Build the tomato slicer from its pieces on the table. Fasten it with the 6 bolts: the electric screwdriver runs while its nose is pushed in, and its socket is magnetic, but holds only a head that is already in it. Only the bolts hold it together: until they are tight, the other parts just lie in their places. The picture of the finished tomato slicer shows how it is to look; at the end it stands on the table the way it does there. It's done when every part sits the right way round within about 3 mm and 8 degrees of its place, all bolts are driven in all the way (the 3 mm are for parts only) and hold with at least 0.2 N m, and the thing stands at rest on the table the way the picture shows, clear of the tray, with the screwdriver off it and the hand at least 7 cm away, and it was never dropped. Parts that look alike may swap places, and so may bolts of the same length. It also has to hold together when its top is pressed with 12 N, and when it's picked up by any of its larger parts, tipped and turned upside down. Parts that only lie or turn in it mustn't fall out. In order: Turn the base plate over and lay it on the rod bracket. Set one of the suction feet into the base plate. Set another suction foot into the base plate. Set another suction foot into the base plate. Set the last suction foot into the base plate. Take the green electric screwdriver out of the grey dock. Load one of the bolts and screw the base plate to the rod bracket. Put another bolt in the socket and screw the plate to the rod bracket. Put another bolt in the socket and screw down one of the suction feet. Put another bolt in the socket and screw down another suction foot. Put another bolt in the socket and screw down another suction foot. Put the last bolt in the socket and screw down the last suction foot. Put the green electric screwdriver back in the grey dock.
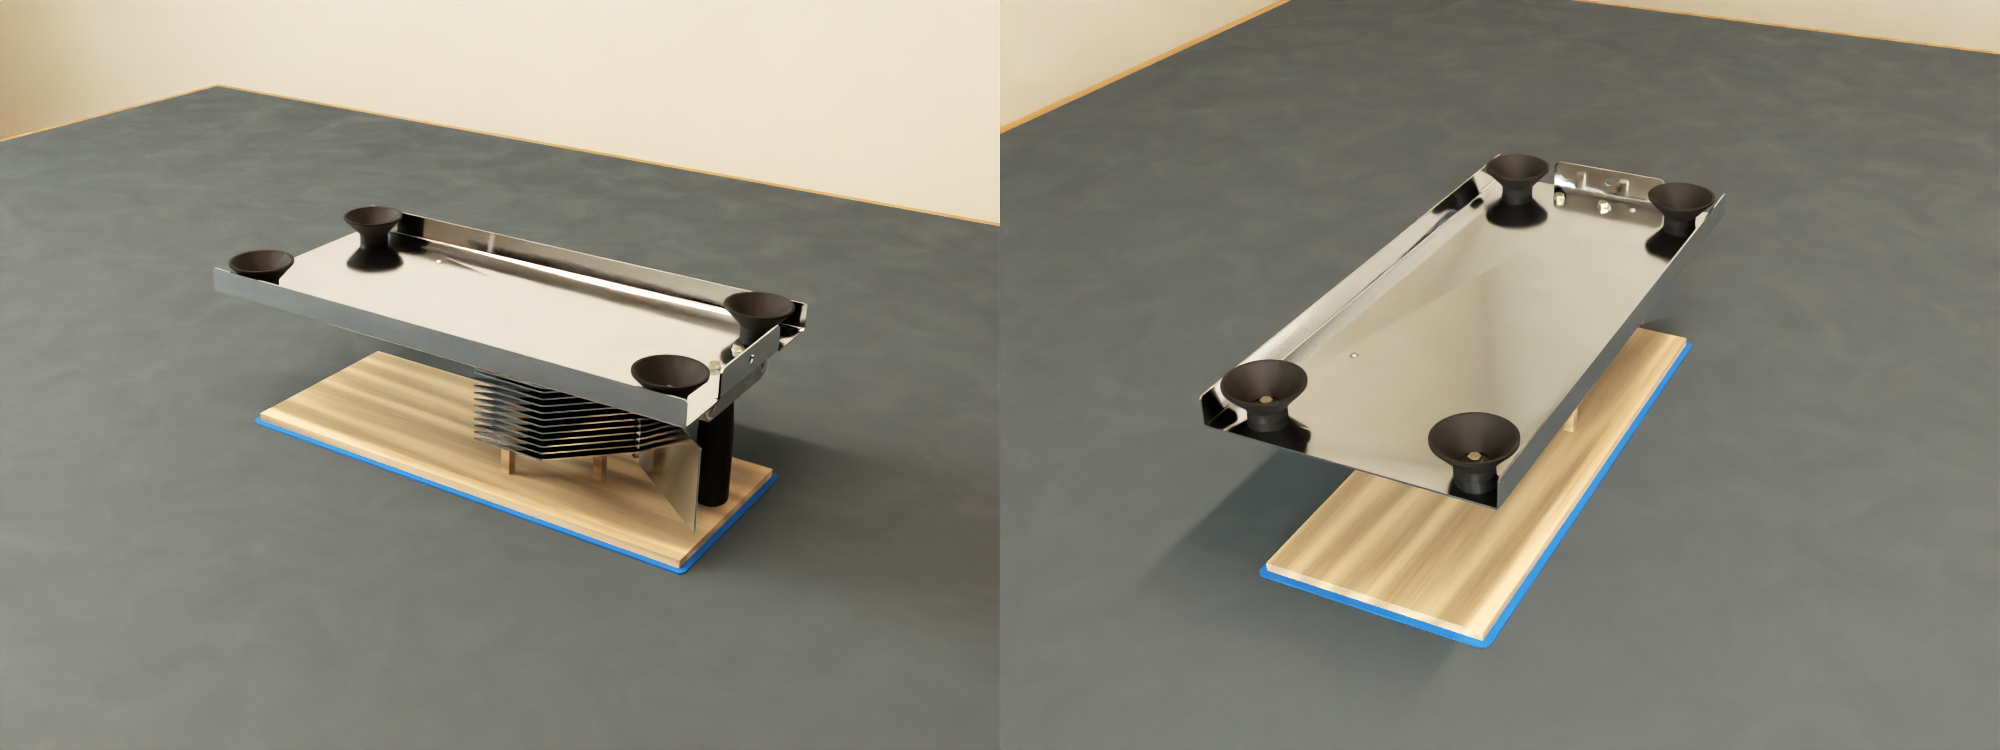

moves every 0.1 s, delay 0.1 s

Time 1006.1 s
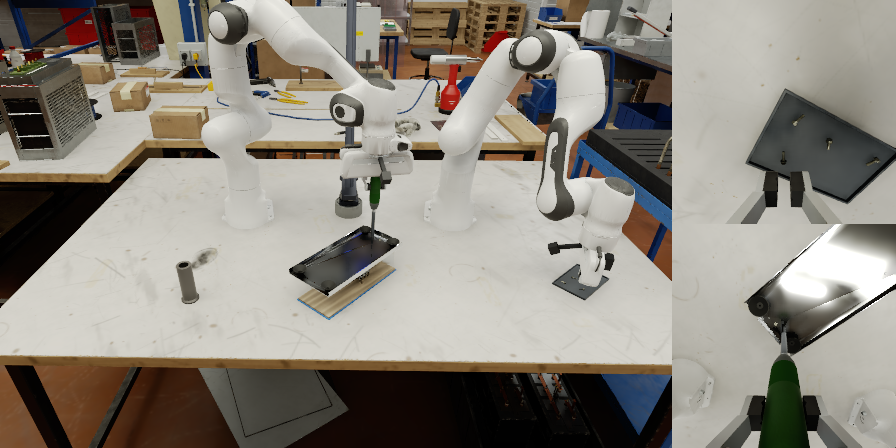C530 R528635538499600500401499483031e436533594 L671688502496600502539500592010e641549567

R500505500
hold
R500505500
hold
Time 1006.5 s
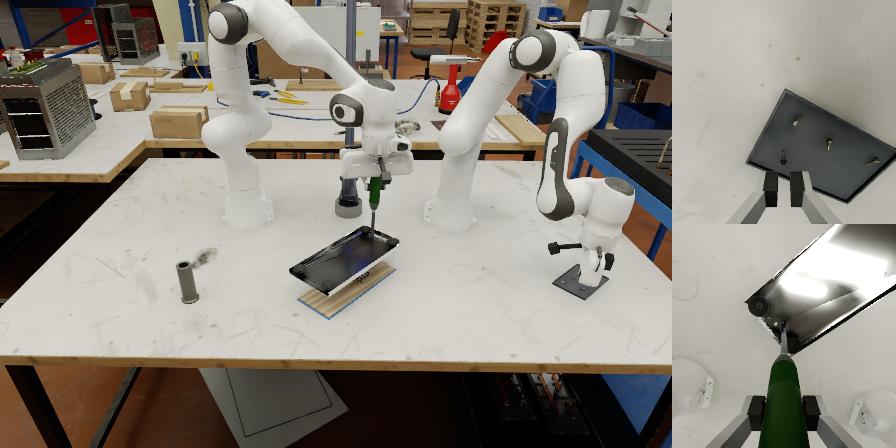C530 R528635538499600500401499483031e436533594 L671688502496600502539500592010e641549567

hold
hold
hold
hold
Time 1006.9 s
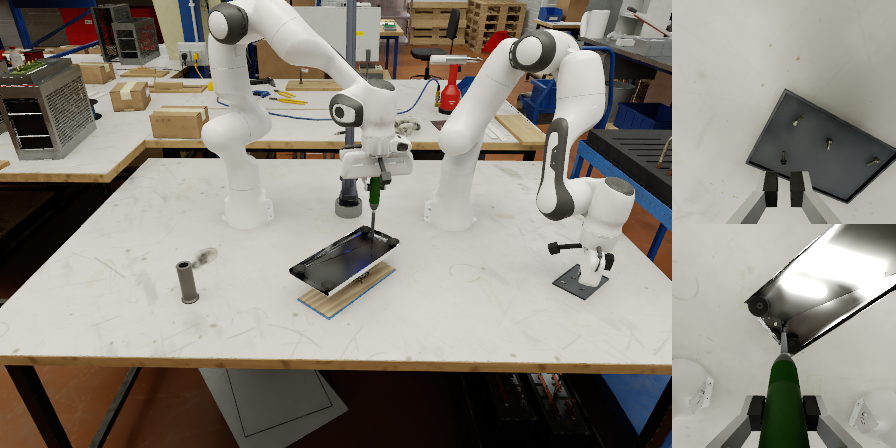C530 R528635538499600500402500483031e436533594 L671688502496600502539500592010e641549567

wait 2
R500505500
hold
R500506500
hold
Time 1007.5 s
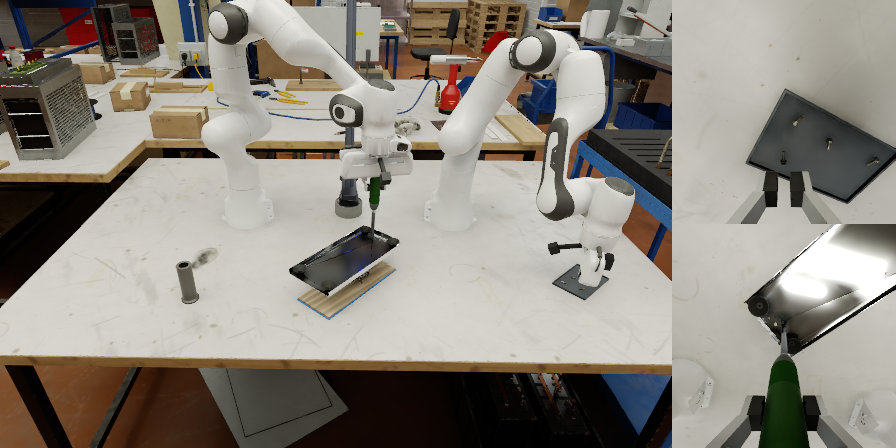C530 R528636538499600500402499483031e436533594 L671688502496600502539500592010e641549567

hold
L500502500
L499507500500502500500
L498512501500503500500
L498515501
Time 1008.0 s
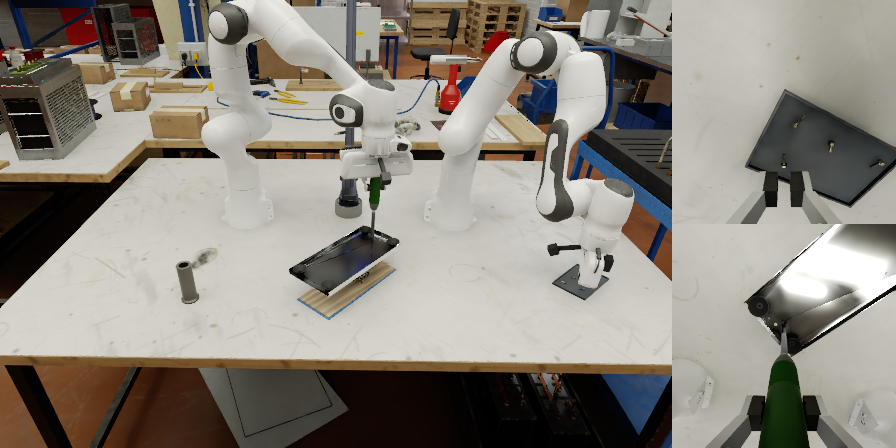C530 R528636538499600500402499483031e436533594 L671689502496600502540500591010e641549567

L500513500500501500500
L500509500
L501505500
L500503500
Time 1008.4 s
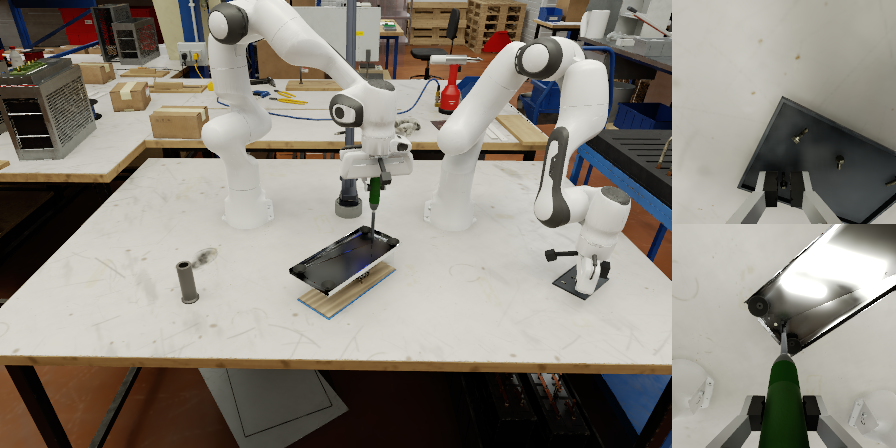C530 R528636538499600500402499483031e436533594 L671694502496600502542500591010e644552564

L500503500
hold
L500501500
L500501500
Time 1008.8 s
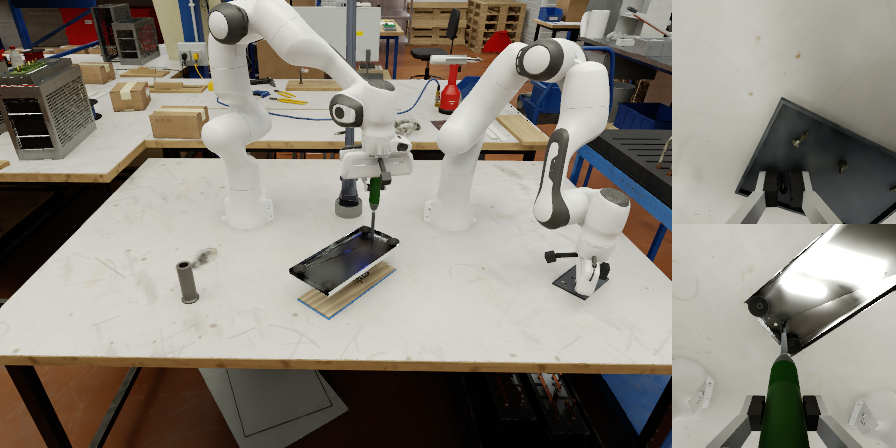C530 R528636538499600500402499483031e436533594 L671695502496600502542500591010e645553564

hold
L500501500
L500501499500500500490
hold
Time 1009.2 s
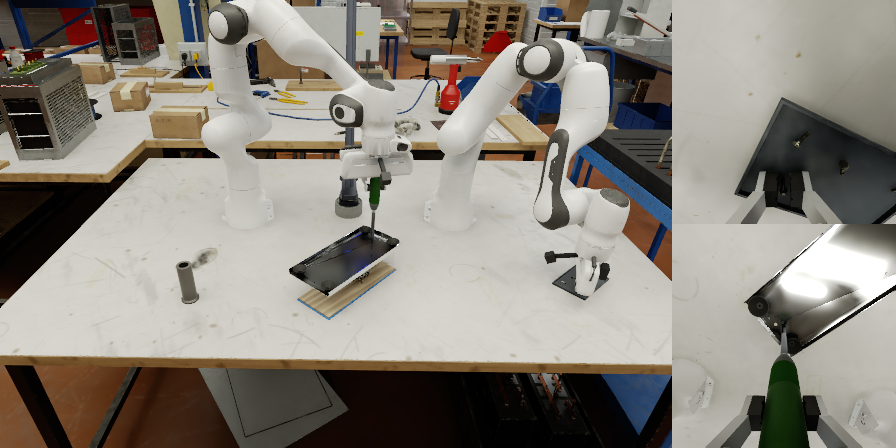C530 R528636538499600500402499483031e436533594 L671695502496600502542500591010e645553563

hold
hold
hold
hold
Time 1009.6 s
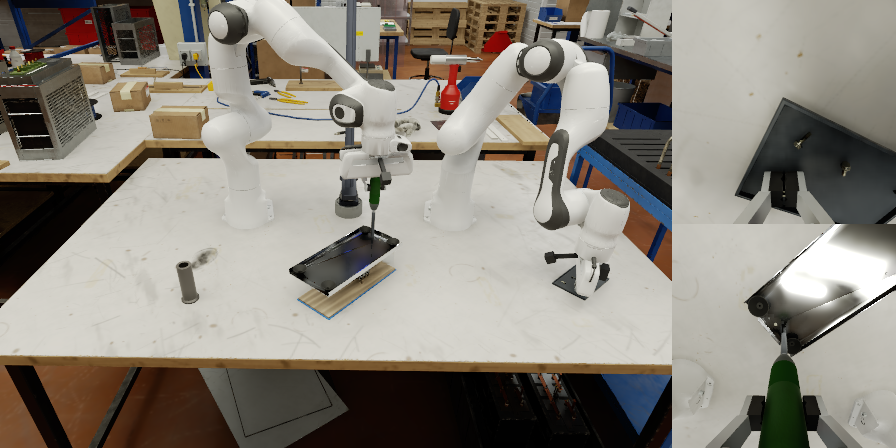C530 R528636538499600500401499483031e436533594 L671696502496600502542500591002e645554563

hold
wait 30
R500503500 L500497500
R500496500 L500491500
R501490500 L496484499500498501500
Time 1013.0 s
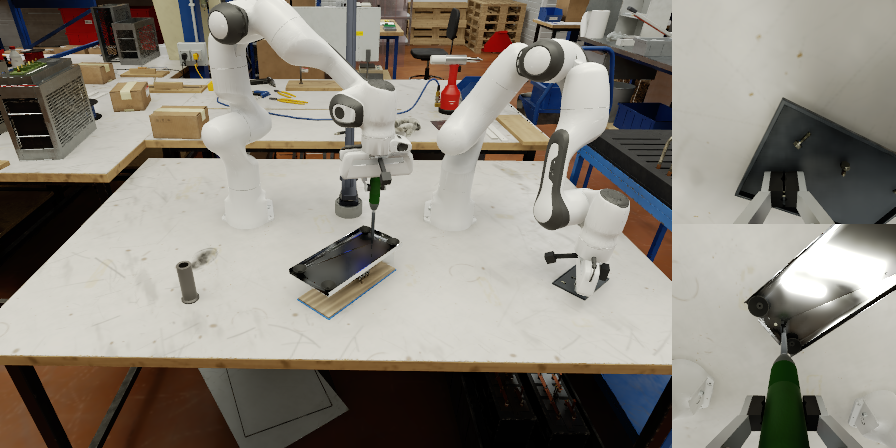C530 R528635538499600500401499483031e436533594 L671695502496600502542500591002e645553563

R501485500 L486480499501492503500
R500478497 L474479501503483506500
R496471490 L460482502505473510500
R492467482 L450485503508467512500
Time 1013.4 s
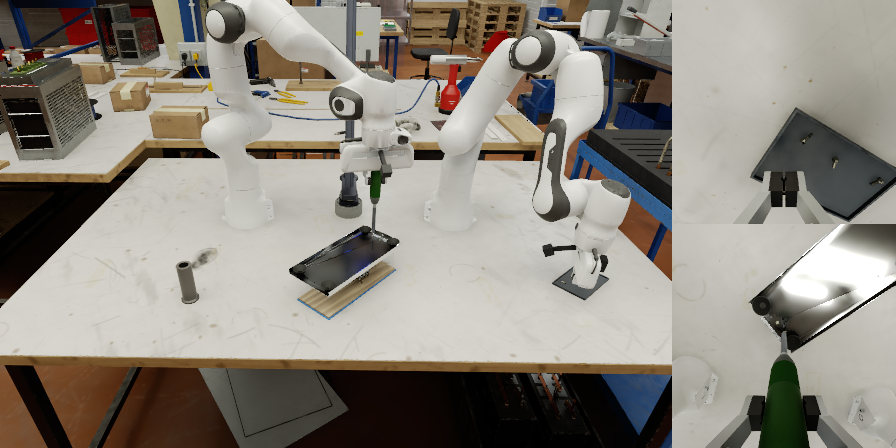C530 R528629537500600499402500483031e434533596 L665688502492600502529500596002e639548567

R488463473 L447487504510465512500
R485464467 L446487504512465512500
R484464464 L446488504513466513500
R484466465 L445487503515467512500
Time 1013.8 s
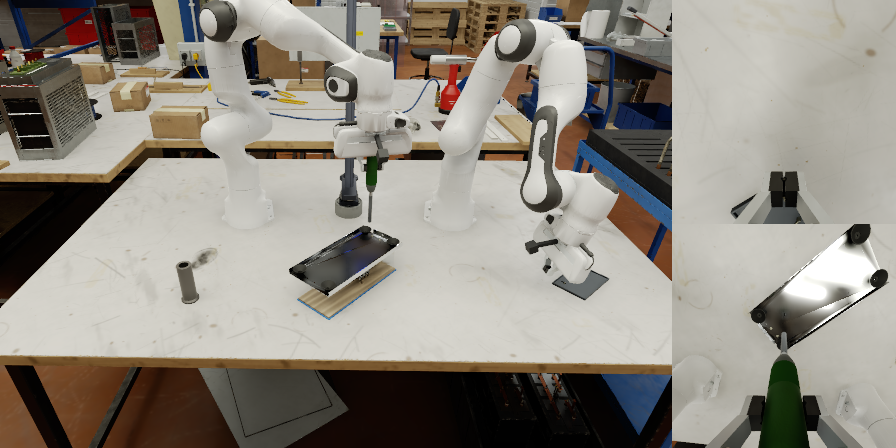C530 R523615527500600500402500483031e430532597 L643682504473596506479488597002e630542570

R485469468 L445487503517467512500
R488477475 L445486503518468512500
R494493487 L446487503520469512500
R498504496 L446488502522470511500
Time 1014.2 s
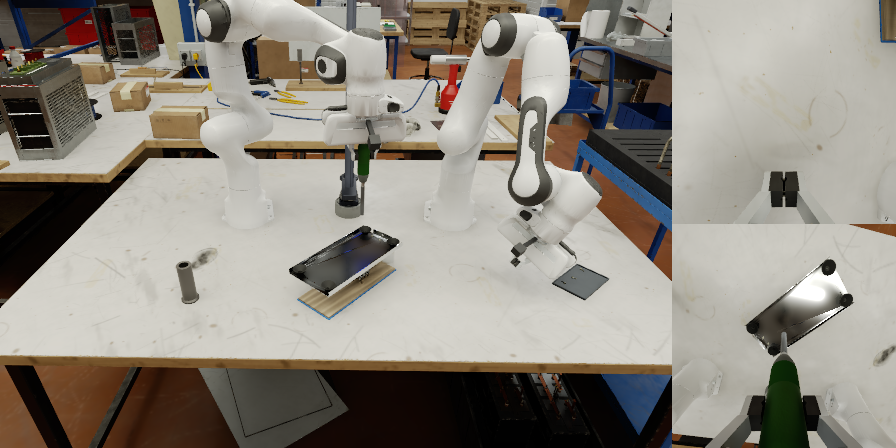C530 R517602514500600500402500483031e430532595 L620676506453588510440460569002e622539571

R499505500 L447487502524471510500
R500501500 L447486502525472510500
L447486502526473510500
L447486503527474510500
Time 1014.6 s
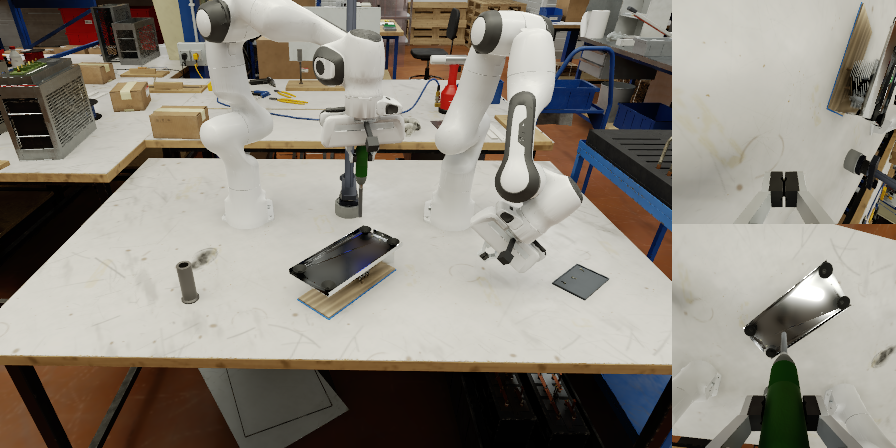C530 R516603513500600500401500483031e430532595 L597671507436576513427435520002e616538571

L447485504528476509500
L447484504530477509500
L446485504531479509500
L445487504532480509500e501503492
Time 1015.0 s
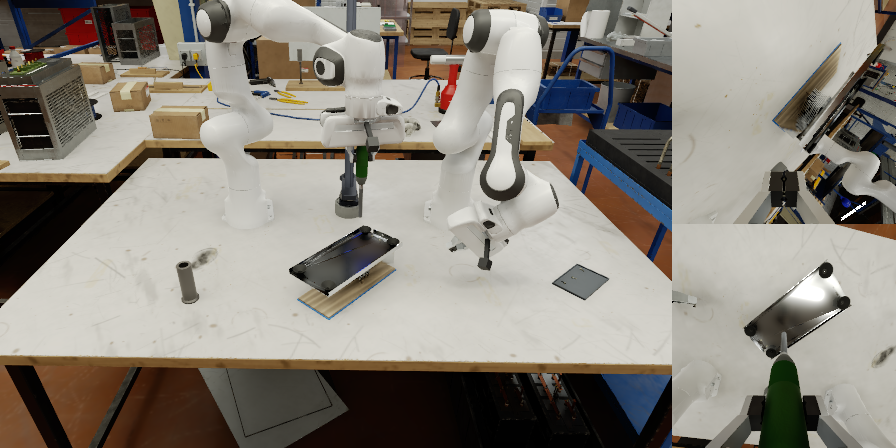C530 R516604513500600500401500483031e430532595 L574665508422561516438430464002e611537571

L445487504533482509500
L447485504534483509500
L447485503535485508500
L447486502535487508500
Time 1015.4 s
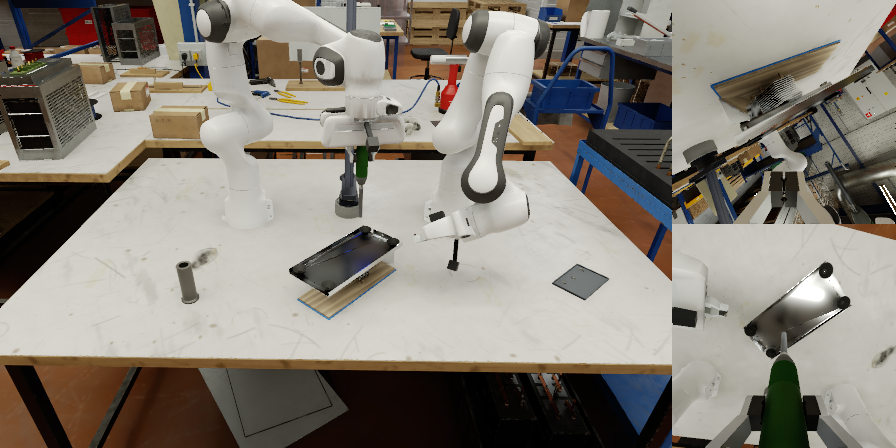C530 R516604513500600500401500483031e430532595 L551659510411542518462454420002e611538567

R500499500 L446486501533490508500
L448488502526492506500
L453493504515495503500
L461498506507498502500e498508486
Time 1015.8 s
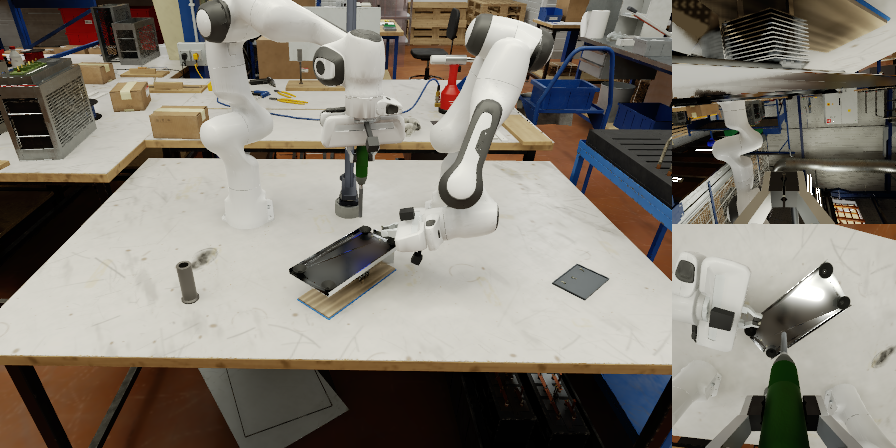C530 R516604513500600500401500483031e430532595 L529653511405525519479494402002e611542560

L472500505
L483500502
L493500501
hold
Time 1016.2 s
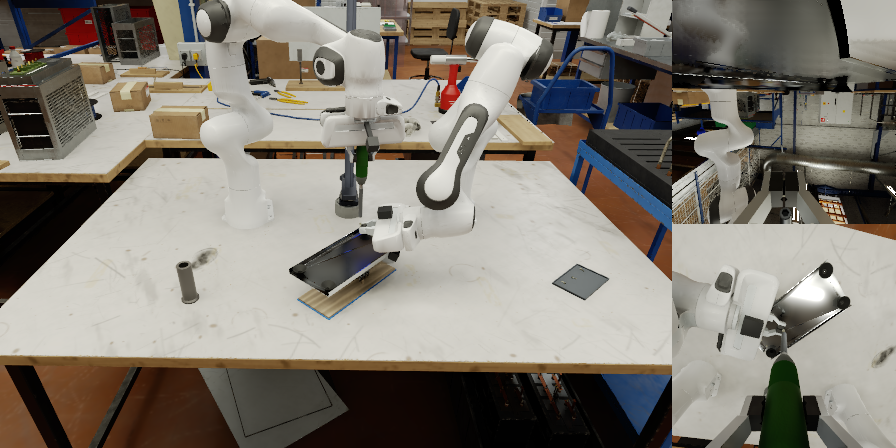C530 R516604513500600500401500483031e430532595 L516652513404522518481500402002e610544556

hold
hold
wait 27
R500503500
R499508500
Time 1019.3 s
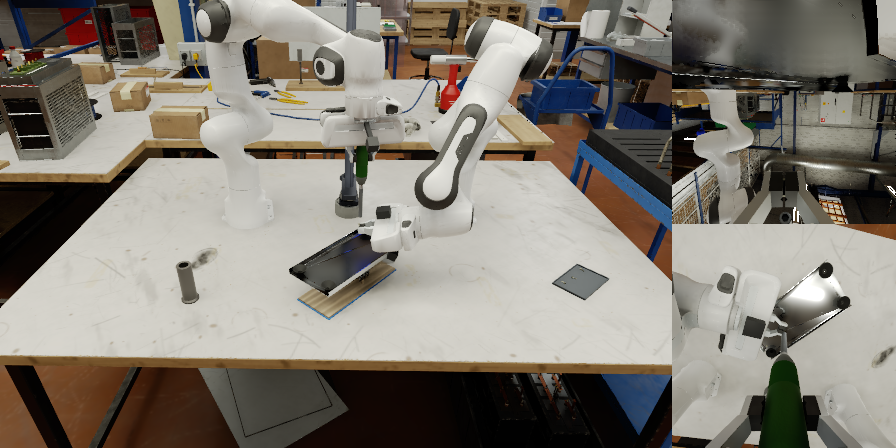C530 R516604513500600500401500483031e430532595 L516652513404522518481500402002e610544556

R498510501
R499508500
R500505500
R499504500
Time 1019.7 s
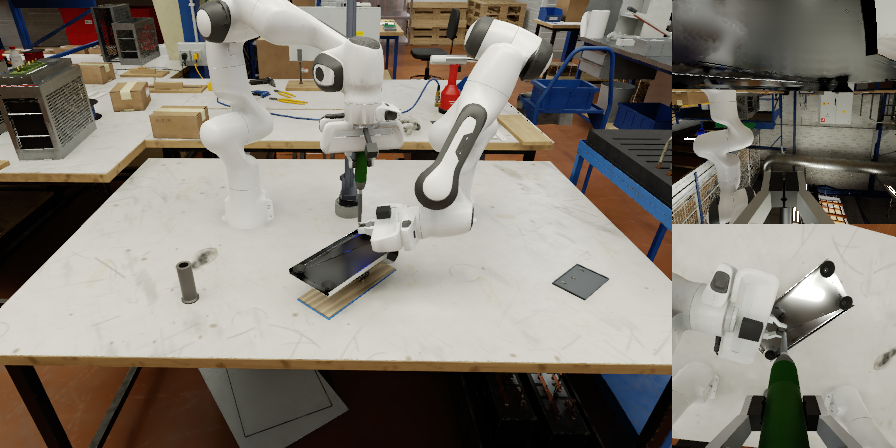C530 R516607513500600500401500483031e430532595 L516652513404522518481500402002e610544556

R499502500500496500500
R500500499500491500500
R501499499500489500500
R502500500500489500500
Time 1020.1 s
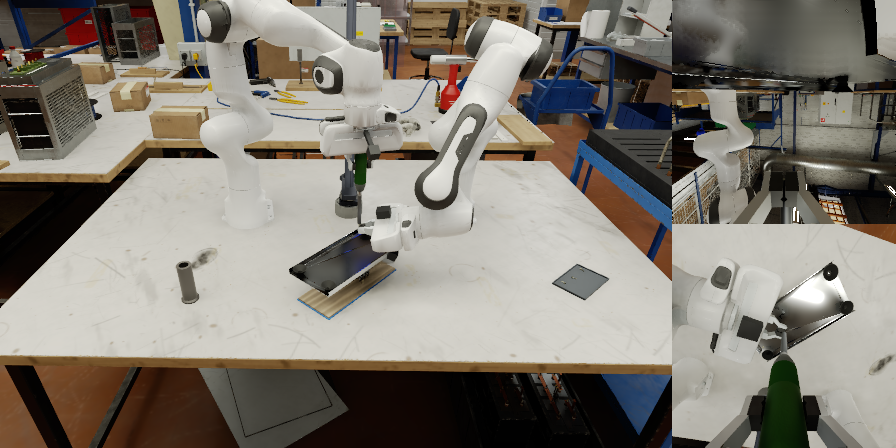C530 R516608513500600500403500474031e431532594 L516652513404522518481500402002e610544556

R501500502500489500500
R500500503500489500500
R498499501500489500500
R497500500500489500500
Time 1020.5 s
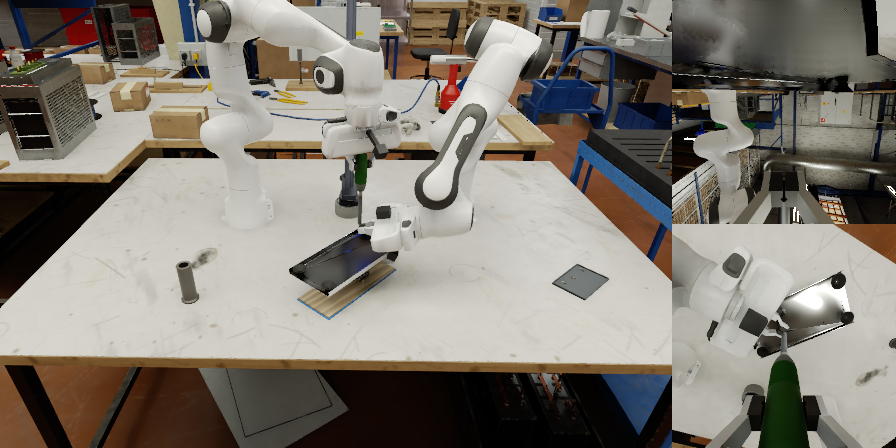C530 R516609513500600500409500458031e430532595 L516652513404522518481500402002e610544556

R498500499500489500500
R500500498500489501500
R501499498500489501500
R501500498500488501500
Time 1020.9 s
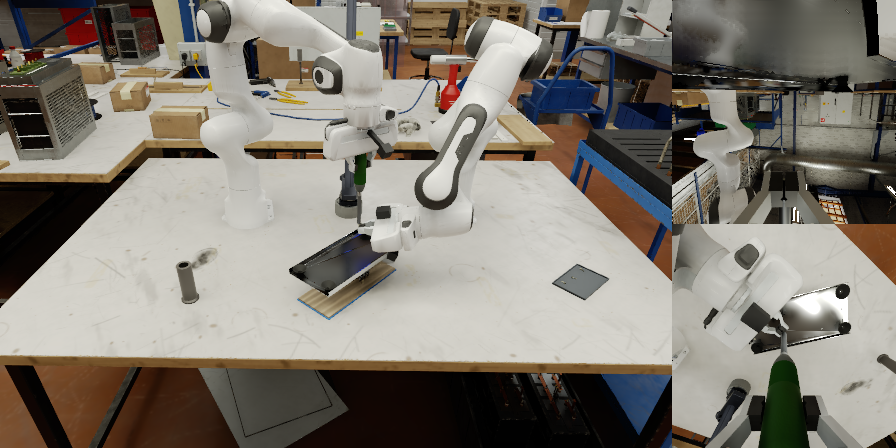C530 R516609513500600501418501443031e430532594 L516652513404522518481500402002e610544556

R501500500499488500500
R502500502500489500500
R501499502500489500500
R499500501500489500500
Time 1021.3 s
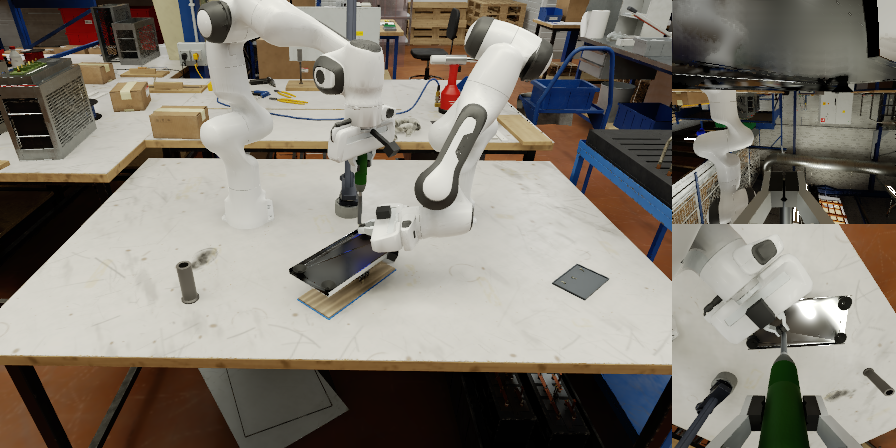C530 R516609513500600500429500430031e431532594 L516652513404522518481500402002e610544556

R498500501500489500500
R499500500500489500500
R500500499500489501500
R500500499500488501500
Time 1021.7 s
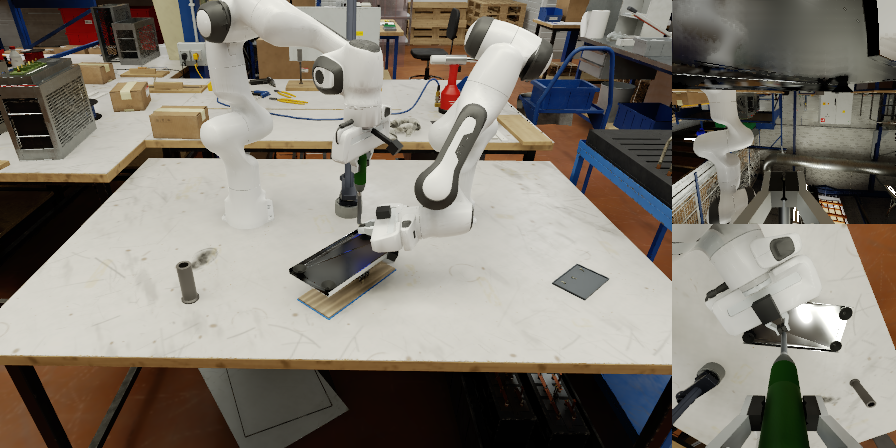C530 R516609513500600500442500419031e430532594 L516652513404522518481500402002e610544556

R500500500500483500500
R500501500500477500500
R500501500500473500500
R500501500500473500500
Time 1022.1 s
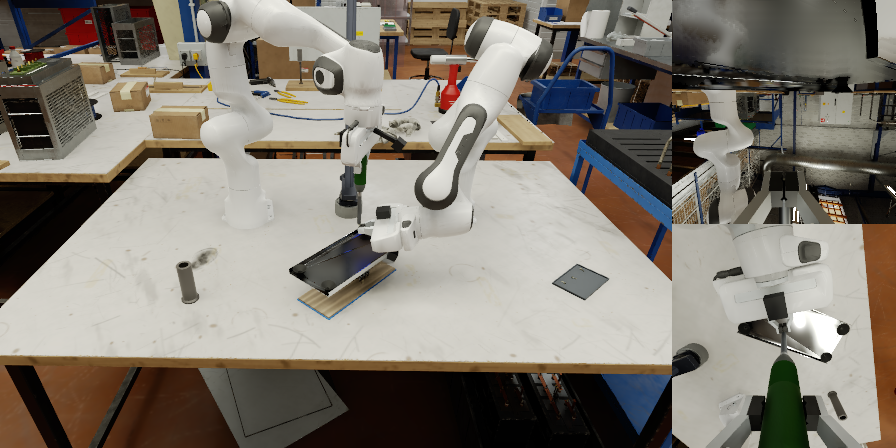C530 R516609513500600501468501405031e431532594 L516653513404522518481500402002e610544556

R500500501499473500500
R501499501499473500500
R501499500500473500500
R500499500500473500500
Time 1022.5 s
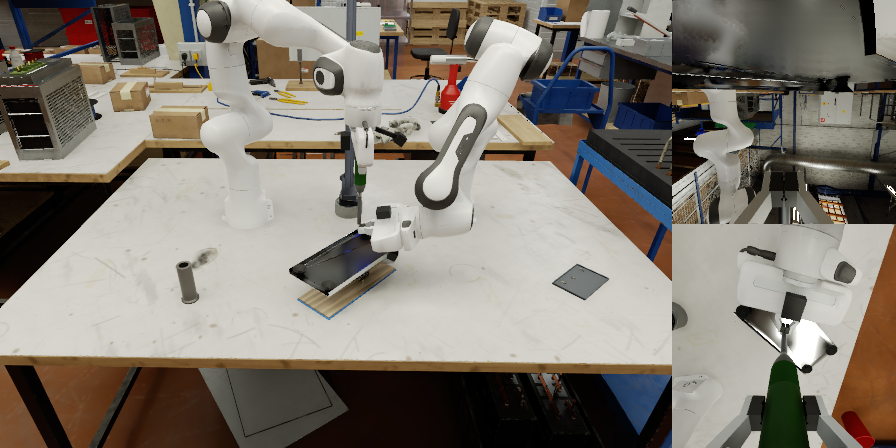C530 R516609513500600500509500400031e430532594 L516652513404522518481500402001e610544556

R500499500500473500500
R500499500500473500500
R500499500500473500500
R500499501500474500500
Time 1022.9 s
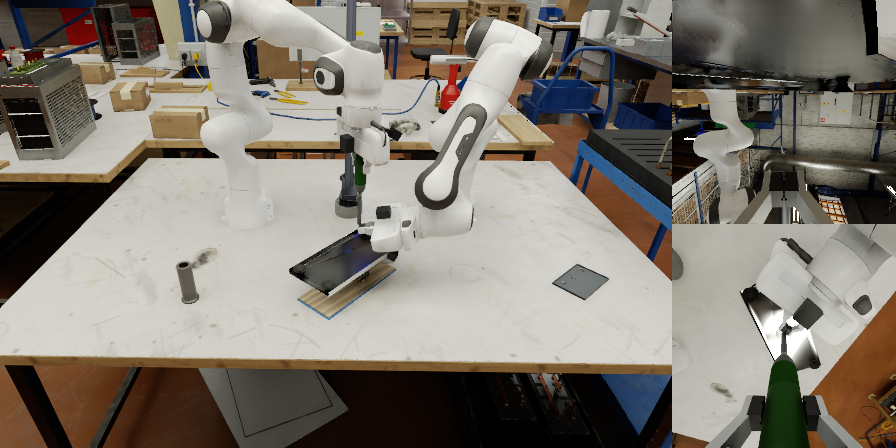C530 R516609513500600501549501413031e431532594 L516652513404522518481500402001e610544556

R501499501500482500500
hold
hold
R500499500500500499500
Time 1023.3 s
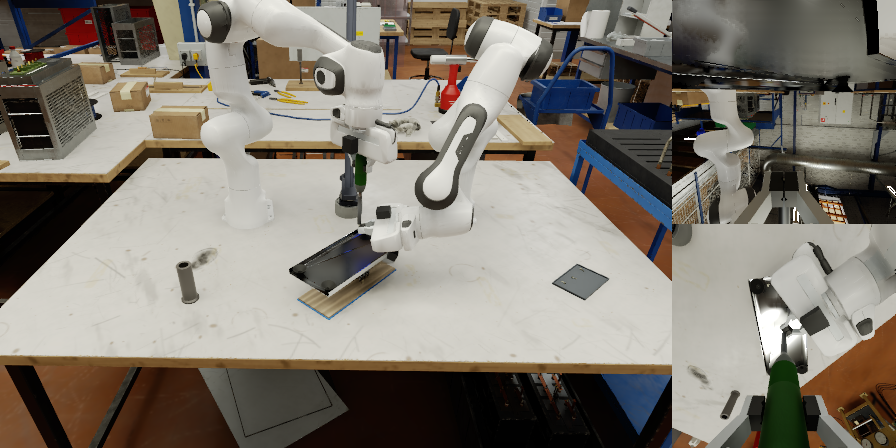C530 R516609513500600500566501425031e431532594 L516652513404522518481500402001e610544556

hold
hold
L499500500
hold
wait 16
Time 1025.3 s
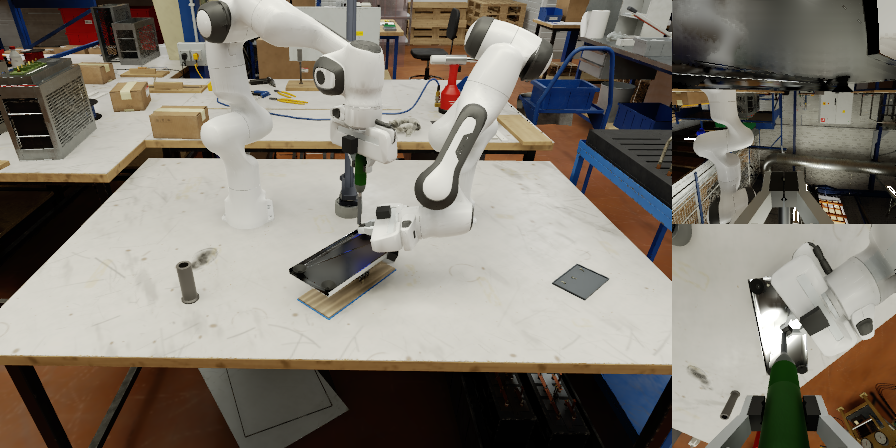C530 R516609513500600500566500425031e430532594 L516652513404522518481500402001e610544556

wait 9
L500500500500500500514
L500500500500500500508
hold
hold
R500499500500499500500
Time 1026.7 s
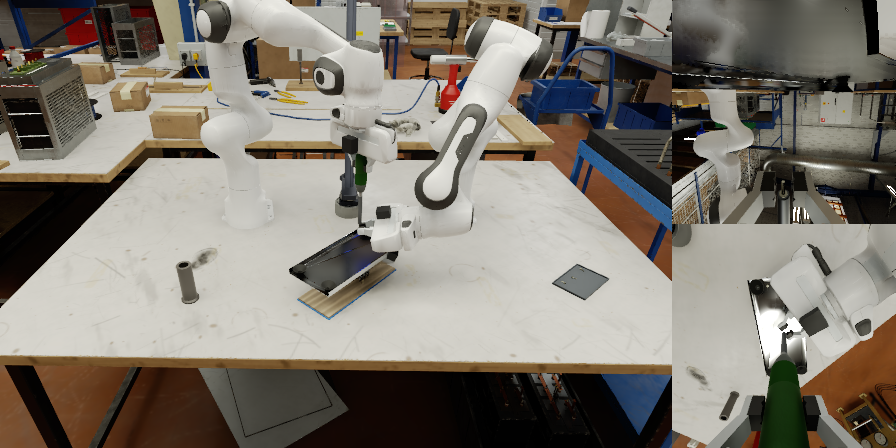C530 R516609513501600500566500425031e430532594 L516652513404522518481500402009e610544556

hold
hold
R500496500 L504499499
R500491501 L510497498
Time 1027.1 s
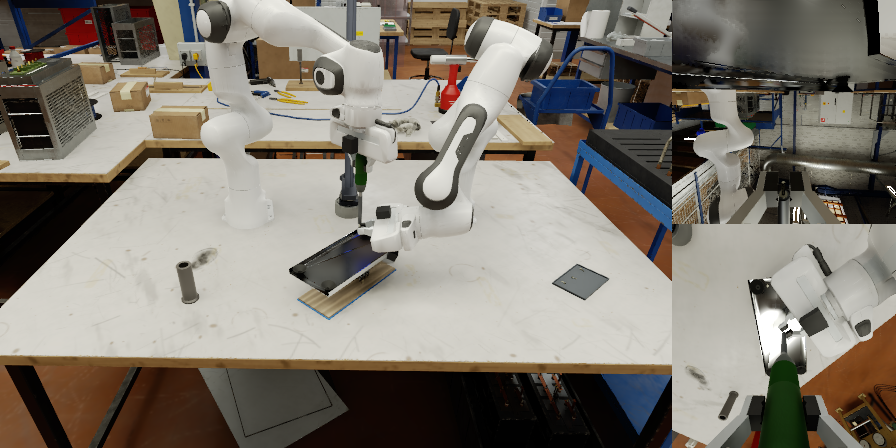C530 R516609513500600500567500426031e430532594 L516652513404522519481500402009e610544556

R502492506 L521495496
R503499515 L532493494500500499500
R505509526 L543496494499500497500
R507516536 L549501497498500493500
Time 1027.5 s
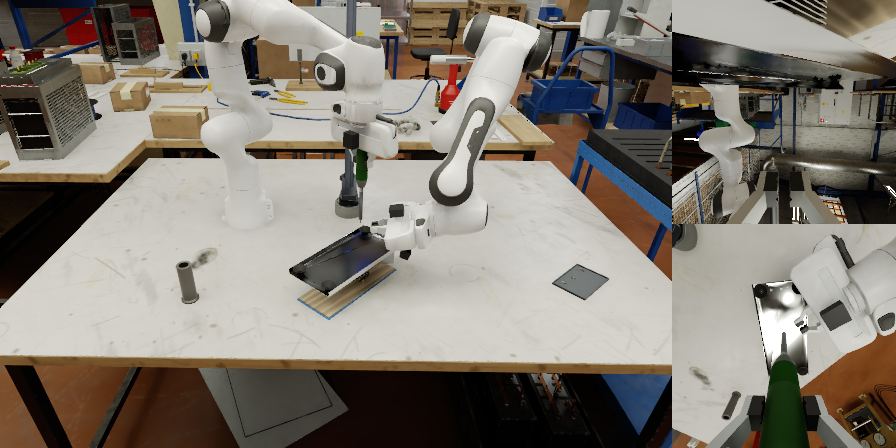C530 R517608518500600500567500426031e429532596 L526650511404523518481500402009e610542561

R508521541e490499508 L552508499497501490500
R508522542 L551512499497501487500
R507522538 L551515500497500486500
R506520533 L552515501497501486500
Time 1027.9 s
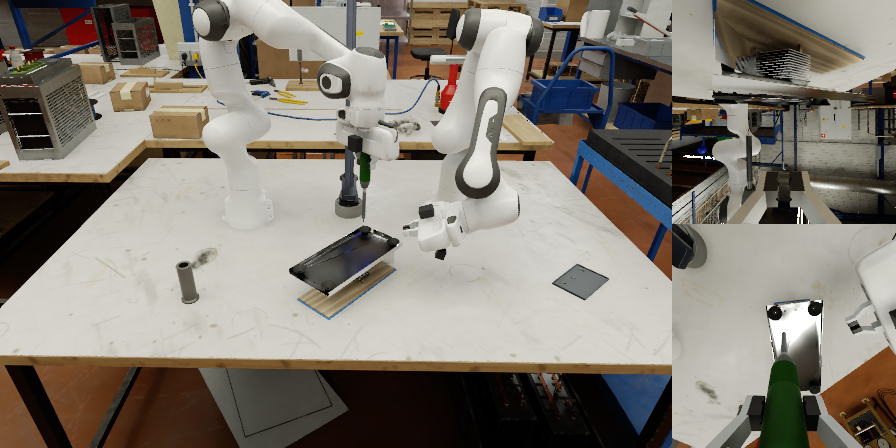C530 R520617535500600500567500425031e425532600 L548654511409538517481499402009e607537570

R504518522 L553515502497501486500
R503515510 L552514502496501485500
R501510501 L552515501496501485500
L552515500496501485500
